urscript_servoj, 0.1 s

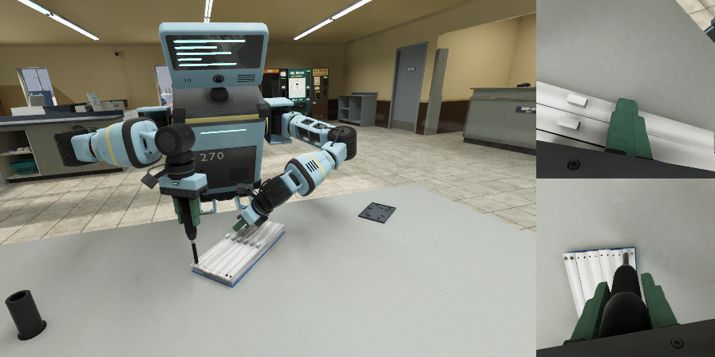R joints 121 32 -86 96 -89 94 100, 534 -141 164, 1 1 -100, -59 -81 -1, 34. L joints 111 28 -106 98 -53 53 -80, 390 -4 41, -45 -55 -70, -77 64 -1, 0. Torso joints 370. Base. Camera 1173 -84 474, -92 23 -32, 25 97 -4
servoj([2.1062, 0.5603, -1.4984, 1.6711, -1.5618, 1.6359, 1.7383]) # right
rq_move(176) # right
servoj([1.9416, 0.4816, -1.8448, 1.7165, -0.9277, 0.9306, -1.3926]) # left
rq_move(255) # left
set_torso([0.370])
set_base([0.000, 0.000, 0.0000])

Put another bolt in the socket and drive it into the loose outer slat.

servoj([2.1003, 0.5590, -1.5018, 1.6685, -1.5660, 1.6323, 1.7365]) # right
rq_move(254) # right
servoj([1.9405, 0.4798, -1.8473, 1.7144, -0.9306, 0.9299, -1.3923]) # left
